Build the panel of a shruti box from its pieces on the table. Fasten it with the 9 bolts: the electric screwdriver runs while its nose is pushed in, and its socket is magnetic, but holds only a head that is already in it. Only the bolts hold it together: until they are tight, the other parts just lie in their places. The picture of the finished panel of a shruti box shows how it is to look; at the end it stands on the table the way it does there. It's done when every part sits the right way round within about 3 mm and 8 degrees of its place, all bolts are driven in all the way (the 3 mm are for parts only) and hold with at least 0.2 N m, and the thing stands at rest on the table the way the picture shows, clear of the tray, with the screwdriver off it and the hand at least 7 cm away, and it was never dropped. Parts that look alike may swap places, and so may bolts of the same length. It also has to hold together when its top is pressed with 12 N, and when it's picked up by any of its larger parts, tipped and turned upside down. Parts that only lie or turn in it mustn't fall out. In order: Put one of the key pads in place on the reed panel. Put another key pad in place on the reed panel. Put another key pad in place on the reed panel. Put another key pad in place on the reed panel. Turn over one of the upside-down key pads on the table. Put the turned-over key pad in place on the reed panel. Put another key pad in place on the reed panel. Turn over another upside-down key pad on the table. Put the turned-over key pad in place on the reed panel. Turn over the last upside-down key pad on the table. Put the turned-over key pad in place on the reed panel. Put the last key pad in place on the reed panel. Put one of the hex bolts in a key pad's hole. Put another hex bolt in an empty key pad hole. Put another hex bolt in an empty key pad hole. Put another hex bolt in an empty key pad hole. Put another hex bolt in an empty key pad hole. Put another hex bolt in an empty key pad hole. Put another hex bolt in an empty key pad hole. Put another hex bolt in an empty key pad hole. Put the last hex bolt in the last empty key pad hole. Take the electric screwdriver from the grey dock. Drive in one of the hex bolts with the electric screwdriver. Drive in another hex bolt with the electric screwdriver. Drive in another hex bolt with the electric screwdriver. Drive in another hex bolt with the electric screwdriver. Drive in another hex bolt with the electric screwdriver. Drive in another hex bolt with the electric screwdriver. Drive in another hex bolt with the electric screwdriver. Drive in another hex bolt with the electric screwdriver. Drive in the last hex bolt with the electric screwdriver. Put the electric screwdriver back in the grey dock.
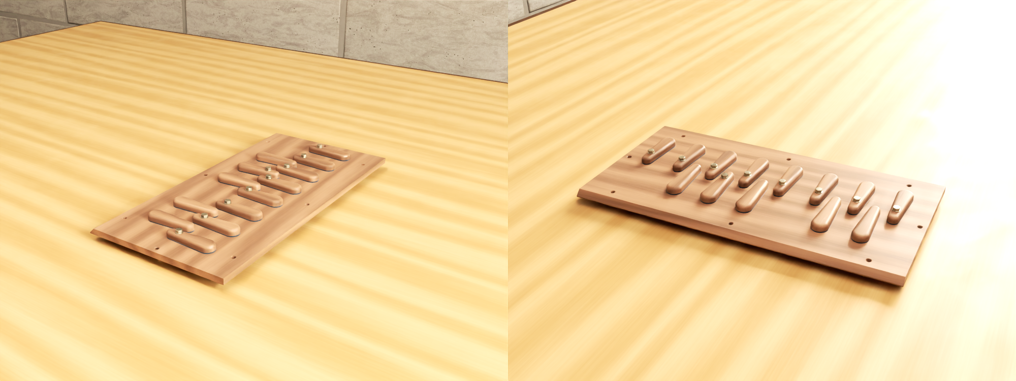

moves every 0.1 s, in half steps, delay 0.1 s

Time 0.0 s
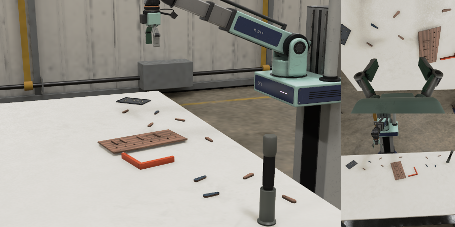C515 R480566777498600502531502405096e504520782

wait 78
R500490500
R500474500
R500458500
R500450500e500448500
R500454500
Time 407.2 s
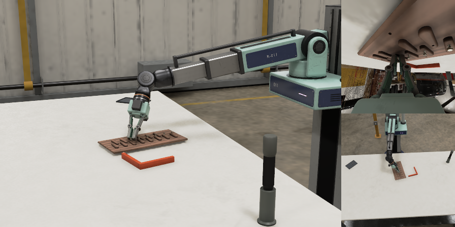C515 R463640705477575438596508473006e499594746

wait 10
R500500500500500500506
hold
R500500500500500500514
R500500500500500500506
hold
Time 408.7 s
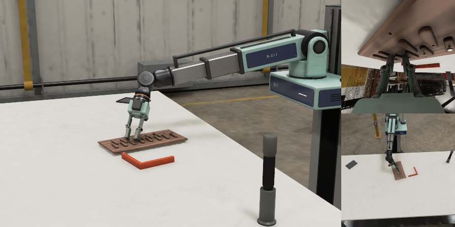C515 R463640705477575438596508473020e499594746

hold
hold
hold
hold
hold
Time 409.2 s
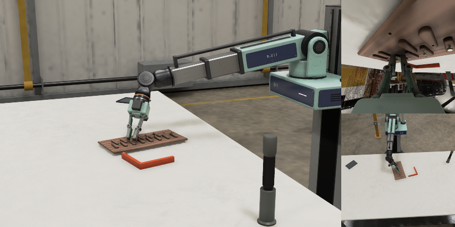C515 R463640705477575438596508473012e499594746

hold
hold
hold
hold
hold
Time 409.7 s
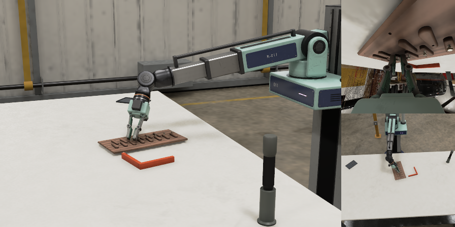C515 R463640705477575438596508473012e499594746

hold
hold
hold
hold
hold
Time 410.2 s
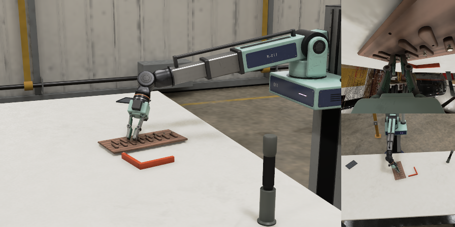C515 R463640705477575438596508473012e499594746

hold
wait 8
R500496500
R500480500
R500466511503500499500
R497460542512500497500
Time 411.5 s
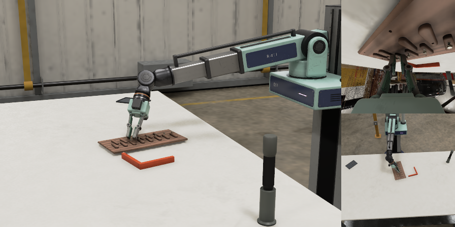C515 R463637706477575439596508473012e499591746

R496468576522500494500
R491482607531502494500
R490494624536502492500
R491500633539502491500
R491502638540502489500
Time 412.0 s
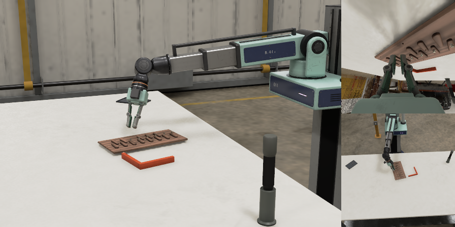C515 R461633727480588456596509474012e496582756

R491502638540502489500
R490502639540502489500
R489502639541502489500
R489502639541502489500
R489504639541502489500
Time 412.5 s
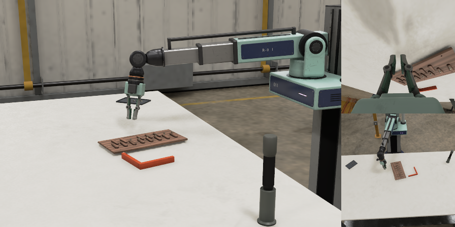C515 R459633757487598484597509476012e491577768

R489504639540502489500
R490502639540504489500
R491500638540504487500
R491500638540504487500
R490502635540502487500
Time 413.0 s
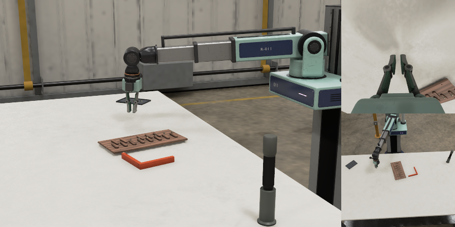C515 R457634786496599513597507475012e484577779

R489502637540502487500
R489502637540502487500
R489502639540504487500
R490502639540504489500
R490502639541504489500
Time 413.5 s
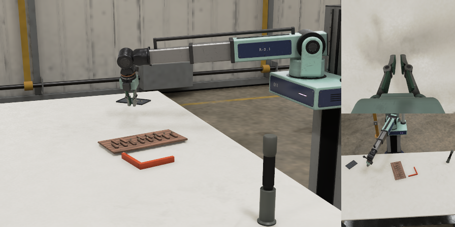C515 R455634816506591541597505475012e476582791

R491500638540502487500
R491500638540502487500
R491500638540504487500
R491500638540504487500
R490500635540504487500
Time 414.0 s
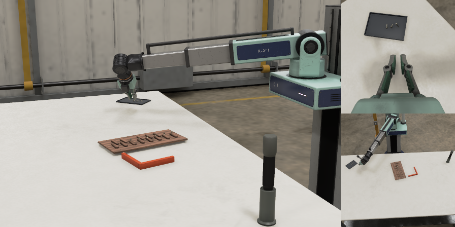C515 R453634846515574565596504473012e468590806

R491502633540504487500
R491508622535504489500
R492526595527502492500
R494542560518500494500
R496542529
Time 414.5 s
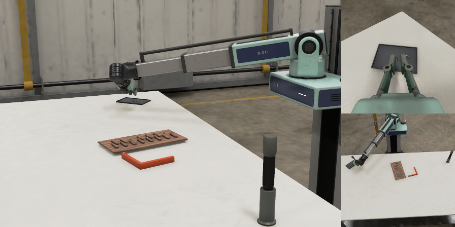C515 R451638869522556580596503472012e462602819

R500530511
R501516503
hold
hold
hold
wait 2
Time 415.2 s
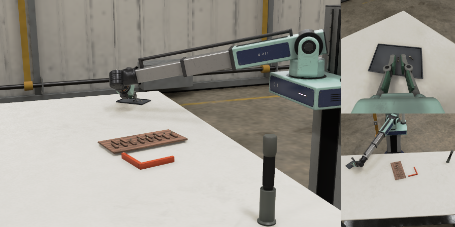C515 R451642870522554581596503472012e462607820

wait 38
R500504500
R498510499
R498514499
R498514499
R500514500
R500512500
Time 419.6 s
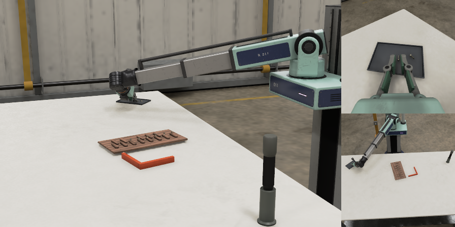C515 R451644870522554581596503472012e462609820

hold
R500504500
hold
R500500500
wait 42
R501500503
R502500505
R505500509
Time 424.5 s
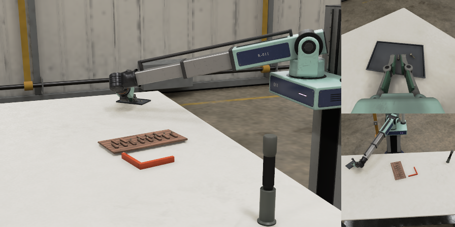C515 R451645871522554581596503472012e462609820

R504500511
R503500508
hold
hold
hold
hold
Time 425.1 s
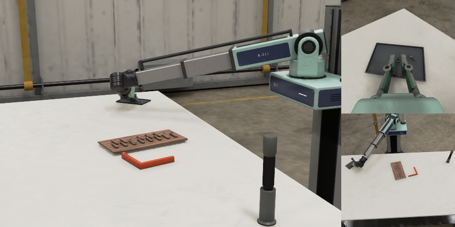C515 R452645872522554581596503472012e463609822

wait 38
R500500500500500500497
hold
hold
hold
R500500500500500500492
hold
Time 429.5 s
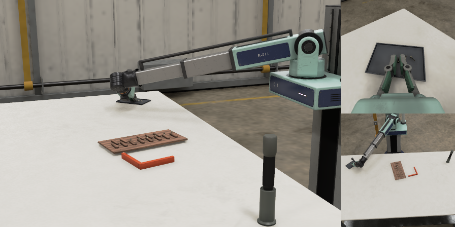C515 R452645872522554581596503472006e463609822

hold
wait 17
R502488501
R502474501
R504454485497498501500
R507442464492494503500
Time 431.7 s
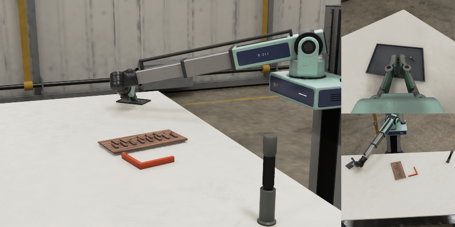C515 R452643872522555581596503472006e463606821

R510448430483488504500
R515466404476484505500
R517486383469482506500
R519496375467482506500
R519500373465482505500
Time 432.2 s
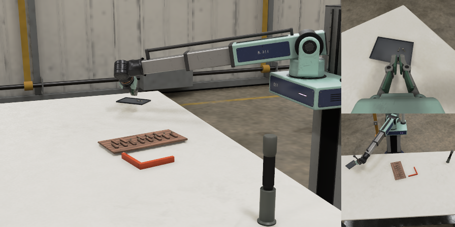C515 R455634854512567573598502481006e473592808

R518500371465482505500
R518498371465482505500
R519498369464480502500
R521498370464480502500
R521498370465480500500
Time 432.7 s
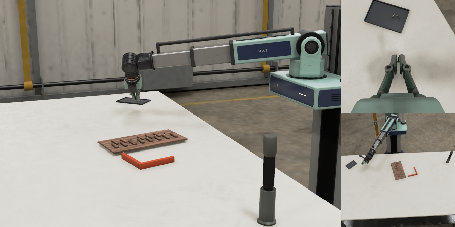C515 R459634826501584555600502495006e484584792

R521500370466482498500
R521500370464482498500
R521500370464482498500
R520498372465482496500
R521498370465480496500
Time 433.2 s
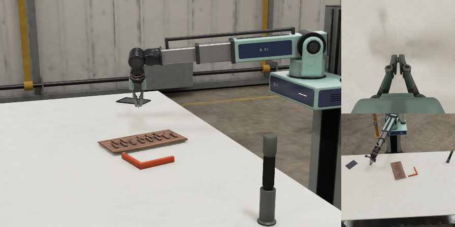C515 R464633798495595531600502508006e491578779

R521500370466480494500
R523500371466480494500
R523500371465480491500
R521500370465482490500
R521498370465482490500
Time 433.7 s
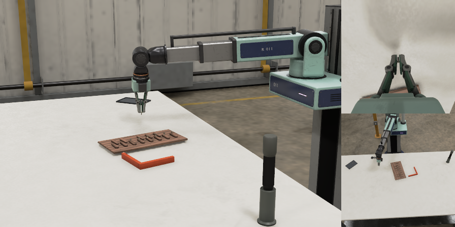C515 R469632769497600506597501523006e495576767

R521498370465480490500
R523498371466480488500
R523496371467480486500
R523496371467482486500
R524496373470482485500
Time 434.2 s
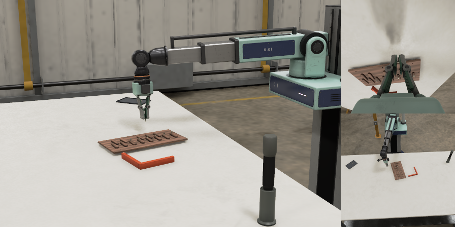C515 R474632741507598482593500537006e494576754

R523498375470482485500
R519508395475484487500
R512524422481488490500
R505530457
R502528479
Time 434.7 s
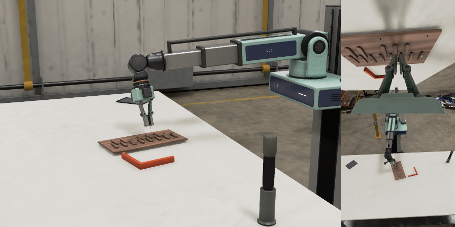C515 R478633719519592466588500547006e491581743

R501518494498500499500
R501510498498500499500
hold
hold
hold
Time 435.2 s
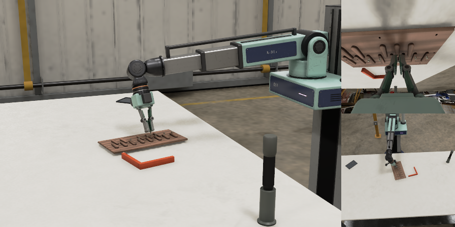C515 R478636717520591464588500548006e491583743

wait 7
R497502501
R497506501
R496510500
R497510501
hold
R500504500
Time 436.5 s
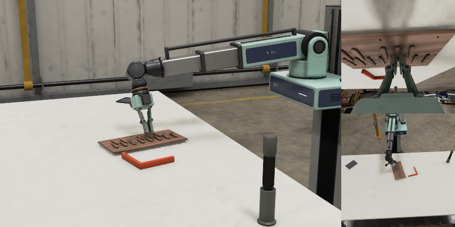C515 R478638717520591464588499548006e490585743

R500504500
R500506500
hold
hold
hold
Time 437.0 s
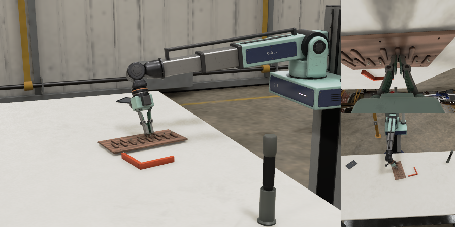C515 R478639717520591464588500548006e490585743

hold
hold
hold
hold
hold
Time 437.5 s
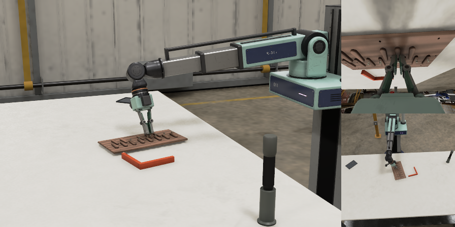C515 R478639717520591464588500548006e490585743

hold
hold
R500500500500500500506
hold
R500500500500500500514
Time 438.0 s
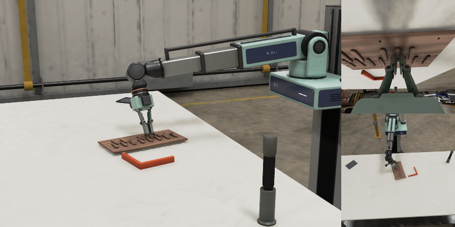C515 R478639717520591464588500548006e490585743

R500500500500500500506
hold
hold
hold
hold
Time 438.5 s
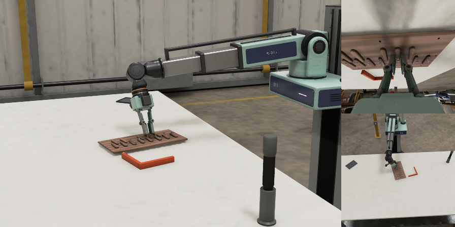C515 R478639717520591464588500548012e490585743

hold
hold
hold
hold
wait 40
R500486500
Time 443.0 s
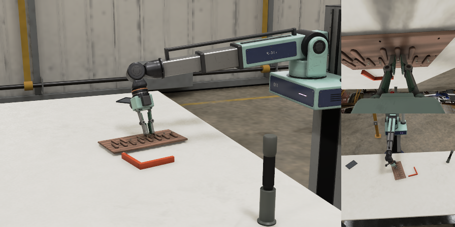C515 R478639717520591464588500548012e490585743

R500472504502500501500
R496462529507506505500
R491462557514512508500
R486474590519518510500
R482488612526524511500
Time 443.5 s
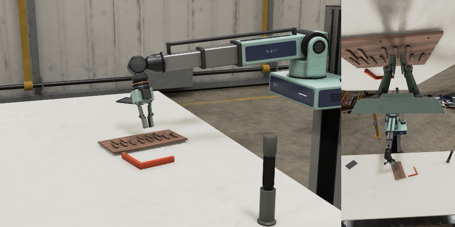C515 R476632725514594469590500543012e492578748

R481500625529526513500
R482504629532526512500
R479504630534526512500
R479504630535528510500
R479502630535528509500
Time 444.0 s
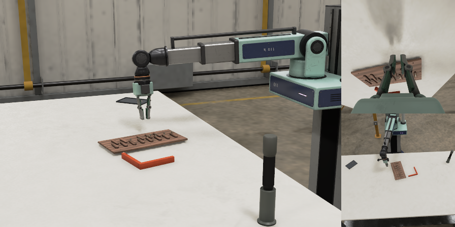C515 R472633753502599490597500524012e495576761

R480502628534528508500
R480502628534526506500
R480502628535526504500
R482502629536526502500
R484502630536528502500
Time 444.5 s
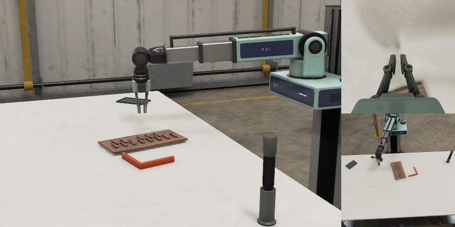C515 R468633781498599515600501504012e493577773

R484502628537528501500
R482502629535528500500
R482502629536526498500
R484502630535526495500
R482500627535526493500
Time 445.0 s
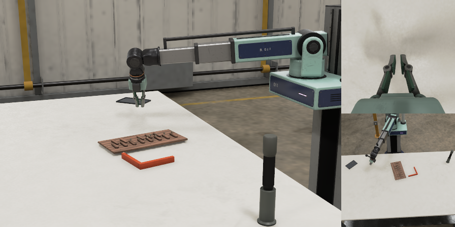C515 R464634809505592540599502484012e486581786

R481500627535526493500
R481500627534528491500
R482500629534528491500
R482500629533526488500
R484500628533526488500
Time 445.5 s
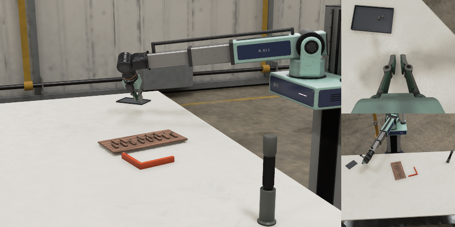C515 R460634837520578559594502465012e473588801

R484500628532526486500
R485500626530526485500
R484504624530526485500
R485510616529524484500
R488526589523520488500
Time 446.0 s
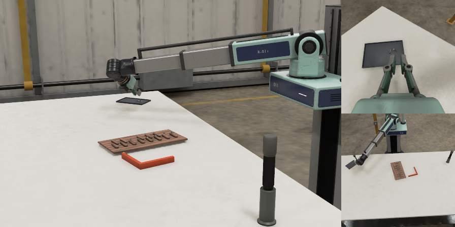C515 R456635864541560569585503448012e457597821

R493540558515512491500
R496540529
R497530512
R498518504
R500508500
